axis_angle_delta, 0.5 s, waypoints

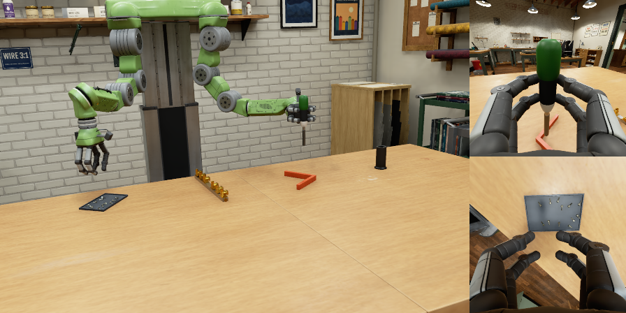R 482 -399 870, -1 1 -100, 78 -62 -1, 32, tips 18 -27 144, 18 21 143, -18 20 143, -18 -21 143. L 586 361 1000, 94 -34 1, -34 -94 0, 22, tips 19 19 145, 18 -19 145, -18 -19 145, -18 19 145. Base. Camera 1921 -415 1242, -91 34 -25, 36 93 -5

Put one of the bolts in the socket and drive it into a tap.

right position: 0.1 -1.8 -0.1; rotation: -0.77 -0.58 0.27 0.7; gripper: 1.4; thumb: 0.0 0.8 -0.8; index: 0.0 -1.5 -1.9; middle: 0.0 -1.4 -1.8; ring: 0.0 1.4 -1.8
left position: 0.4 -9.4 0.1; rotation: 0.01 0.01 -1.00 9.2; gripper: 0.8; thumb: 0.0 -3.0 -1.7; index: 0.1 4.4 -2.9; middle: 0.1 4.4 -2.9; ring: 0.1 -4.4 -2.7
base: 0.0 0.0 0.0
